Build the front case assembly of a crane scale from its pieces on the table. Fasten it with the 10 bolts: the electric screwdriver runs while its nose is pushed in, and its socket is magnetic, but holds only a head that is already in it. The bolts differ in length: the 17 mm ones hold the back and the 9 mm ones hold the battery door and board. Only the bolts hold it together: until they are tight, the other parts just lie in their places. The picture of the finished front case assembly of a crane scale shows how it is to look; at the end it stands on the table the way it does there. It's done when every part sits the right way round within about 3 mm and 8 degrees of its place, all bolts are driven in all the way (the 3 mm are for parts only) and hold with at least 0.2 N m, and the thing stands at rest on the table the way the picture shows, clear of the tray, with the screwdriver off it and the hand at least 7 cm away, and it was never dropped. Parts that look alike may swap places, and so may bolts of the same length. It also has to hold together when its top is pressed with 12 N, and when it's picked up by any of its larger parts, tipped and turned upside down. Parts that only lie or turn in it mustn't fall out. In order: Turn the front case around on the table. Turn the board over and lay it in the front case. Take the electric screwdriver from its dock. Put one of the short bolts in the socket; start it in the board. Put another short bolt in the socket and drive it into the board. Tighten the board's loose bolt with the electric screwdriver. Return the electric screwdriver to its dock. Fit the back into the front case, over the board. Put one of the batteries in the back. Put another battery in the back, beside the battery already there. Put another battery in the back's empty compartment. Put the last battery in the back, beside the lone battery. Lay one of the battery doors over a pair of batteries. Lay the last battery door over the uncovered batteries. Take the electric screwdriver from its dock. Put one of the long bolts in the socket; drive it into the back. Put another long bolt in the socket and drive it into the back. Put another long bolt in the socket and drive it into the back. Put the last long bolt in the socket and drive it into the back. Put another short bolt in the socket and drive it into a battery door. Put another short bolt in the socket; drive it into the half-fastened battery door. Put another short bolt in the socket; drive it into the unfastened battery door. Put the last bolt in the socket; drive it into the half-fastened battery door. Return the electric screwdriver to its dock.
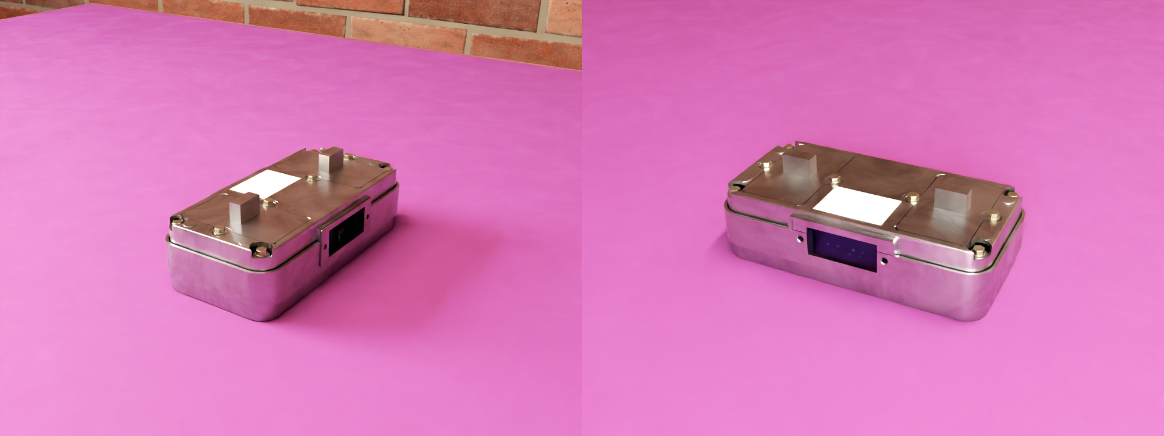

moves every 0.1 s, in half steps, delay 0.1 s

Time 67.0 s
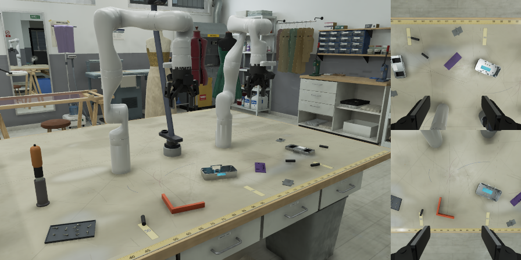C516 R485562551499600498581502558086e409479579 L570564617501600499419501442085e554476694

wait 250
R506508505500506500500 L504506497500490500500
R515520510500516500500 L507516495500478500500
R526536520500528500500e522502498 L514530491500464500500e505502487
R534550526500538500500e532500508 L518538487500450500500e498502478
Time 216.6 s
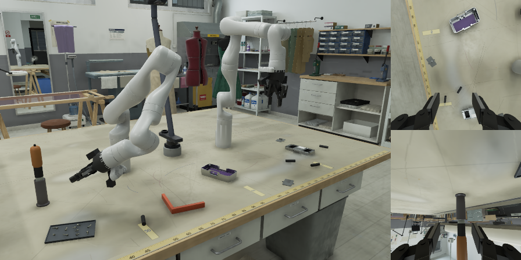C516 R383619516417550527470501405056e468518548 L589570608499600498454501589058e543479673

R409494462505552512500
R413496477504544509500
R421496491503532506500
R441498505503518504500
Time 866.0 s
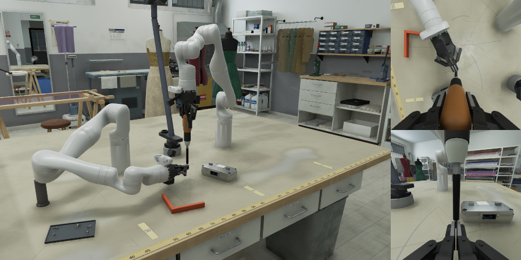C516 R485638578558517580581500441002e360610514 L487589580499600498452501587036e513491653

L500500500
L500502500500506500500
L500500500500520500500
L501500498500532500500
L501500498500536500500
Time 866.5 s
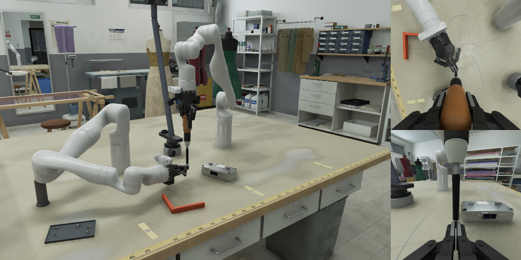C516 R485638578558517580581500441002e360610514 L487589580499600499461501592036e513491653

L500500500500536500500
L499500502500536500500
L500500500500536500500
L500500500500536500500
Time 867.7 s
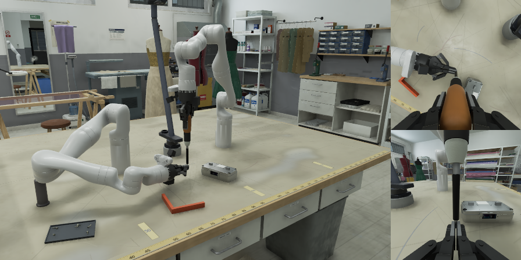C516 R485638578558517580581500441002e360610514 L487589580498600500541501591036e519491650

L500500500500536500500
L498498499500522500500
L498496499500498500500
L500498500500488500500
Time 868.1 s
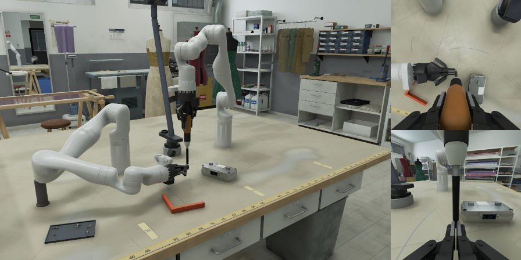C516 R485638578558517580581500441002e360610514 L486589580498600501558500582036e519491649

hold
hold
hold
hold
hold
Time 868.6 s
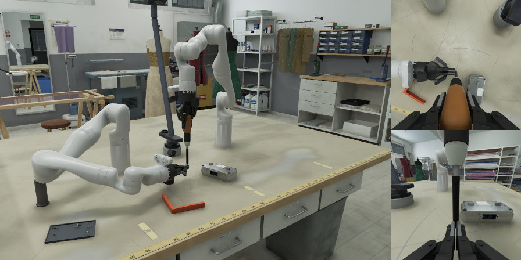C516 R485638578558517580581500441002e360610514 L486589580498600501554501584036e519491650

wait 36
R500502500500500500514
R500502500500500500503
L500498500
hold
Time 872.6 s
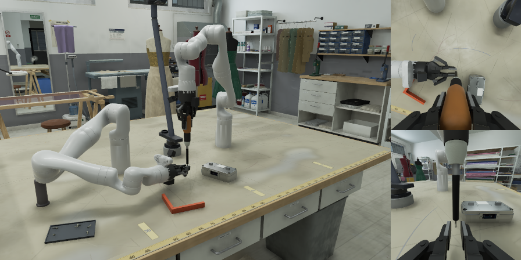C516 R485639578558517580581500441009e360610514 L486589580498600501554501584036e519491650

hold
hold
hold
hold
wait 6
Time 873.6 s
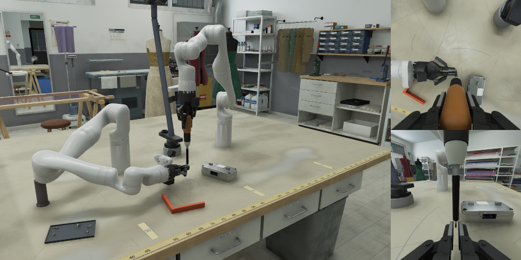C516 R485638578558517580581500441008e360610514 L486589580498600501554500584036e519491649

hold
hold
hold
hold
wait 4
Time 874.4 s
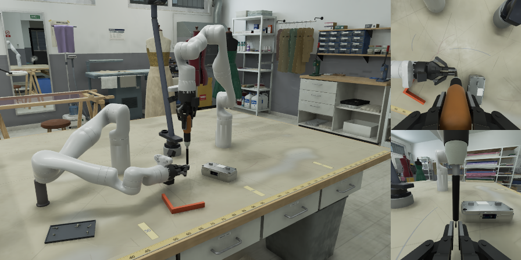C516 R485638578558517580581500441008e360610514 L486589580498600501554500584036e519491649

hold
hold
hold
hold
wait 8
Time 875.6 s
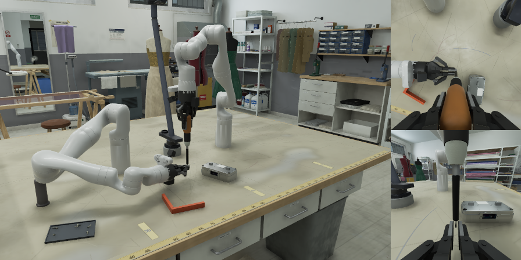C516 R485638578558517580581500441008e360610514 L486589580498600501554500584036e519491649

hold
hold
hold
hold
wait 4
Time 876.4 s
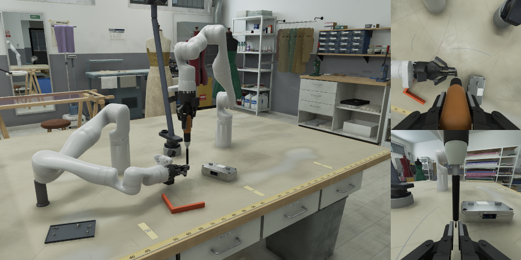C516 R485638578558517580581500441008e360610514 L486589580498600501554500584036e519491649

hold
hold
hold
hold
L507494508
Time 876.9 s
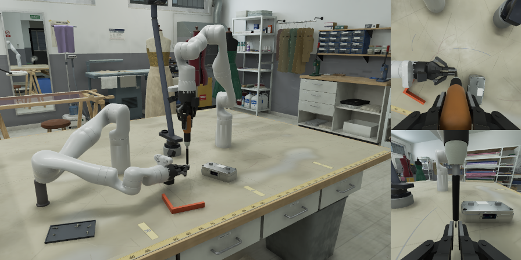C516 R485638578558517580581500441008e360610514 L486589580498600501554500584036e519491649

L515488519498498499500
L529486531497486501500
L538486540497470501500
L545490544500456500500
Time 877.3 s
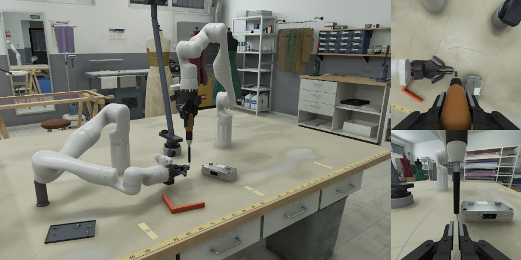C516 R485638578558517580581500441008e360610514 L491588585498600499547502588036e523486657

R503500499 L544494541500446500500
R510498498496500503500 L545498539501442498500
R522494498493500505500 L546498537500442500500
R537488494489500508500 L545496539502442501500
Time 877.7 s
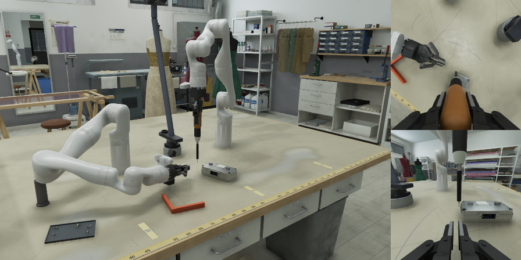C516 R487638577558519579581500441008e363607512 L501587594498600498509502600036e526482667

R554484492485500512500 L546498537502440501500
R568480490478500516500 L542500535501442498500
R577478490475500518500 L542500533501448498500
R583482500475500518500 L528508524500464500500
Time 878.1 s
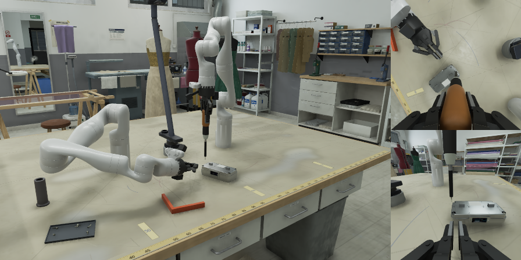C516 R499635576555534576581501441008e382586502 L511587602499600498466502594036e529479675

R584490512475500518500 L516516513500482500500
R572502522477500518500 L505516507501494498500
R557510525480502512500
R535516523487502507500
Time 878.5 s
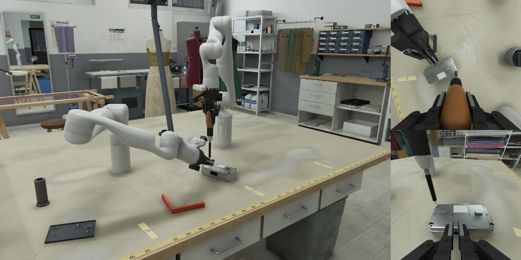C516 R516633578548554569581502442008e408562501 L514590604499600498454502589036e530479676

R519518516494502503500
R506514505
R501506503
hold
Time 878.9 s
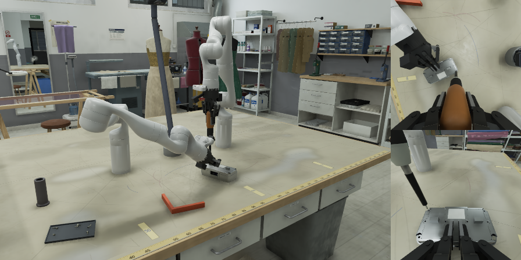C516 R520636581548558566581501441008e413559502 L514590604500600498454502589036e530479676

hold
hold
hold
hold
hold
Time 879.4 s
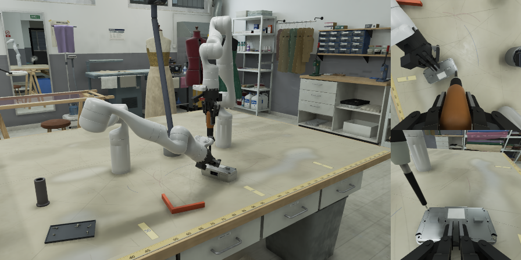C516 R519636581548558566581501441008e413560502 L514590604500600498454502589036e530479676

hold
hold
hold
hold
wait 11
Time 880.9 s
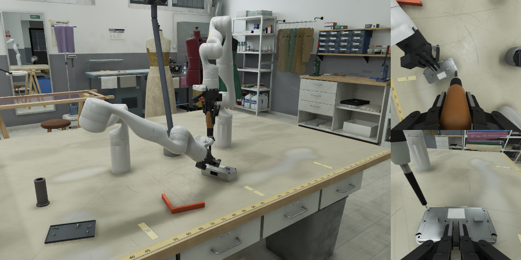C516 R519636581548558566581501441008e413560502 L514590604500600498454502589036e530479676

hold
hold
hold
hold
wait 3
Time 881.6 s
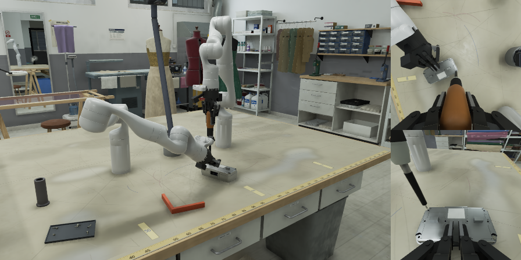C516 R519636581548558566581501441008e413560502 L514590604500600498454502589036e530479676

hold
hold
hold
hold
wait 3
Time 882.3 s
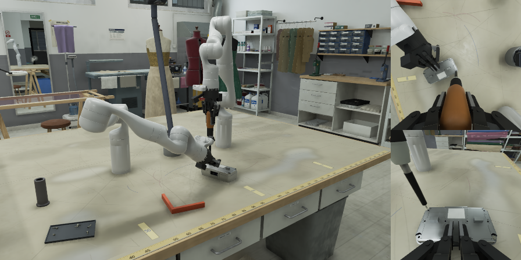C516 R519636581548558566581501441008e413560502 L514590604500600498454502589036e530479676

hold
hold
hold
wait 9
L504498502499500502500
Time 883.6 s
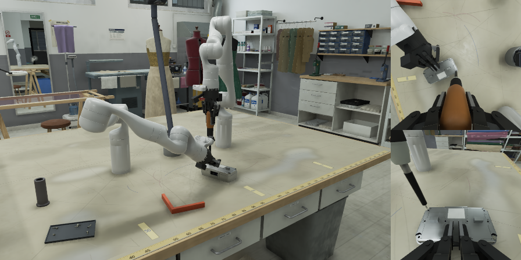C516 R519636581548558566581501441008e413560502 L514590604500600498454502589036e530479676

L504500502
L504508502
L500512500
hold
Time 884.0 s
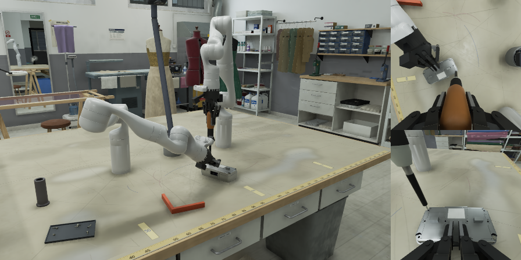C516 R519636581548558566581501441008e413560502 L514592605499600497454502589036e530479676

L500498500
hold
hold
hold
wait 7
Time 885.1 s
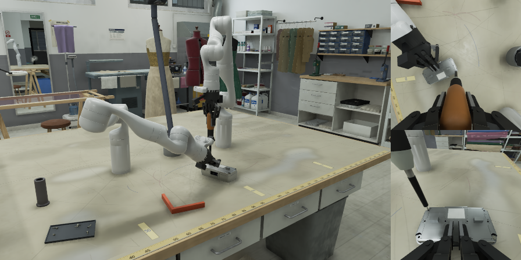C516 R519636581548558566581501441008e413560502 L514592605499600497454502589036e530479676

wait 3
L500500500
L500504500
L500506500
L500506500
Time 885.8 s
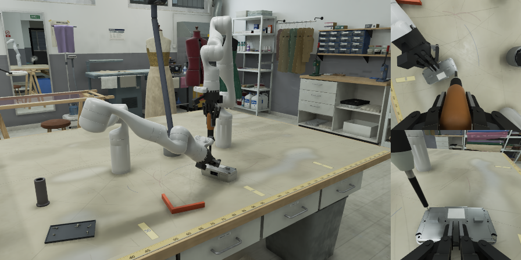C516 R519636581548558566581501441008e413560502 L514593605499600497454502589036e530479675

hold
hold
hold
hold
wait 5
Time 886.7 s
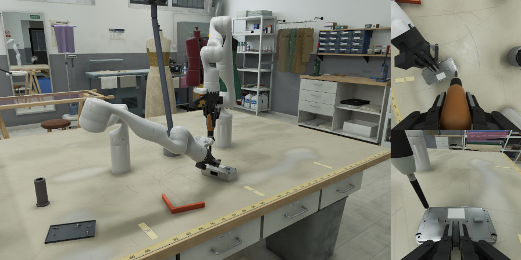C516 R519636581548558566581501441008e413560502 L514594605499600497454502589036e530479675

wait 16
R500502500 L500500500
R500504500 L500502500
R500508500 L500504500
R500508500 L500504500
R500508500 L500504500
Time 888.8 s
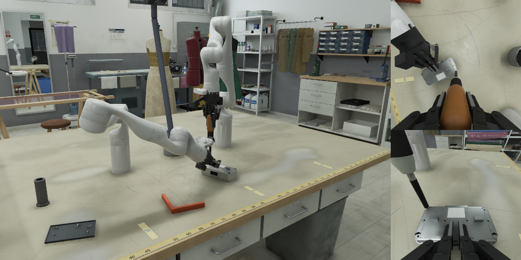C516 R519637581548558566581501441008e413561502 L514595605499600497454502589036e530479675

R500508500 L500504500
R500510500 L500504500
R500514500 L500506500
L500512500
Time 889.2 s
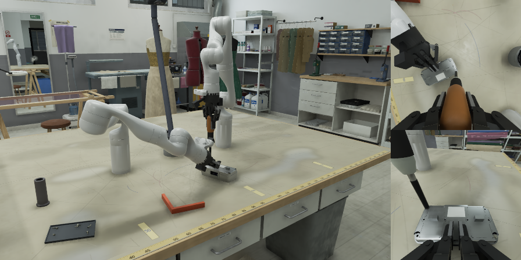C516 R519638581548557566581501441008e413562501 L514596605499600497454502589036e530479674

L500516500
R500514500 L500516500
L500514500
hold
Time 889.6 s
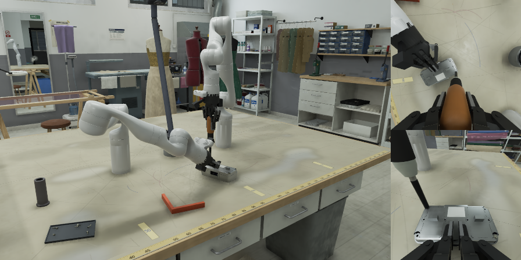C516 R519638581548557567581501441008e413562501 L514597604499600498454501589036e529479673

hold
hold
hold
hold
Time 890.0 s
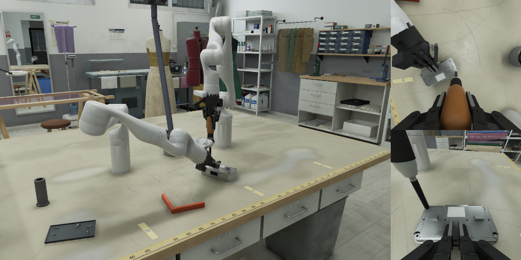C516 R519638581548557567581501441008e413562501 L514597604499600498454501589036e529479674

hold
L501514503
hold
hold
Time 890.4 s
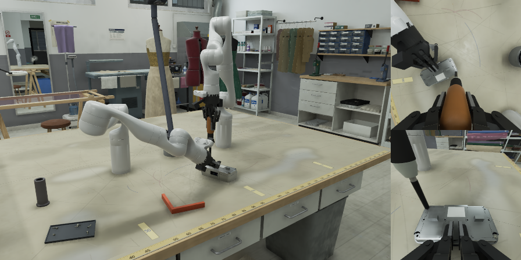C516 R519638581548557567581501441008e413562501 L514597604499600498454502589036e529479674

hold
L500512500
hold
hold
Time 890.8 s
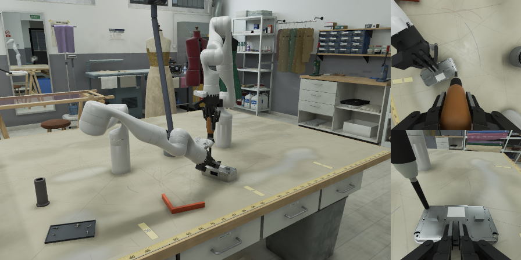C516 R519638581548557567581501441008e413562501 L514597604499600498454501589036e529479673

L501512503
hold
hold
hold
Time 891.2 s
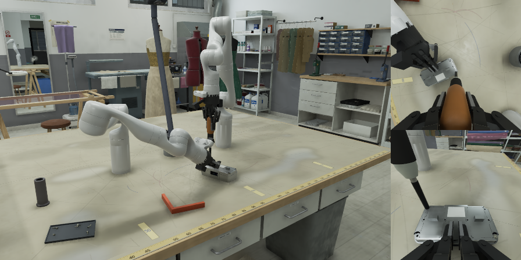C516 R519638581548557567581501441008e413562501 L514597604499600498454502589036e529479673

hold
hold
hold
hold
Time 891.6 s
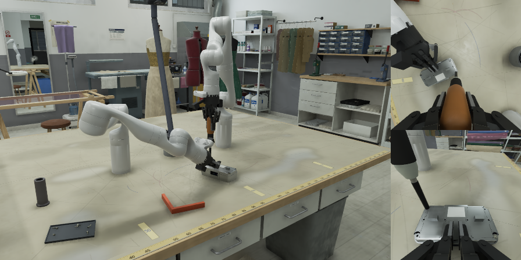C516 R519638581548557567581501441008e413562501 L514597604499600498454502589036e529479673

hold
hold
L500512500
hold
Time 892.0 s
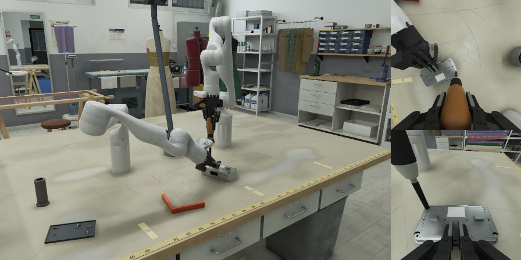C516 R519638581548557567581501441008e413562501 L514598604499600498454501589036e529479673

hold
hold
hold
L501510503
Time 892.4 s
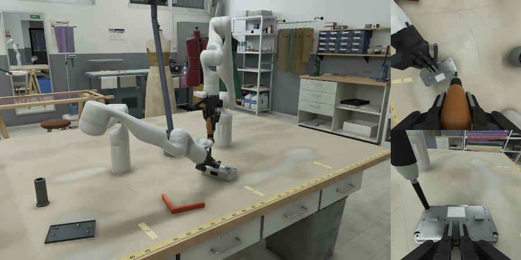C516 R519638581548557567581501441008e413562501 L514598604499600498454501589036e529480673

hold
hold
L500510500
hold
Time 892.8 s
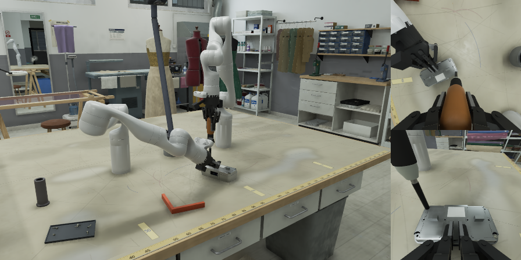C516 R519638581548557567581501441008e413562501 L514598604499600498454502589036e529480673

hold
L501510503
hold
hold
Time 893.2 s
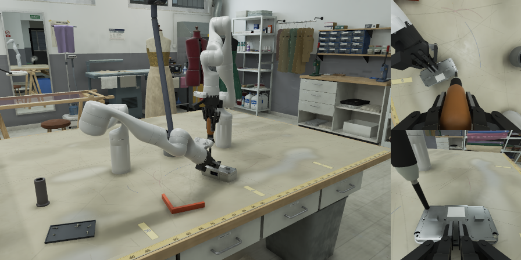C516 R519638581548557567581501441008e413562501 L514598604499600498454502589036e529480673

hold
hold
L500510500
hold
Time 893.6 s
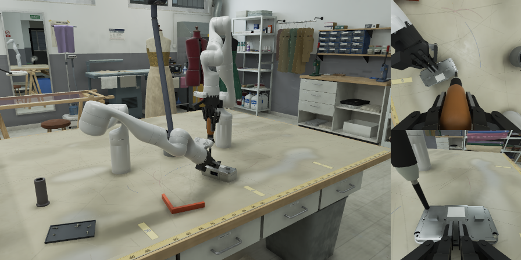C516 R519638581548557567581501441008e413562501 L514598604499600498454502589036e529480673

hold
L501510503
hold
hold
